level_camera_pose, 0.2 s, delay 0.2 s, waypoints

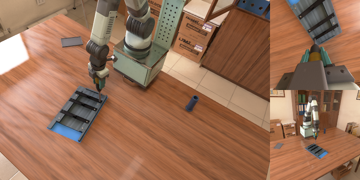R -90 758 628, 0 100 0, -74 0 67, 36. Camera 1703, 10 78 62, 99 -12 0
R477690407500600500426500567036

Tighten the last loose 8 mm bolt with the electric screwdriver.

R476687405500600500426500567000
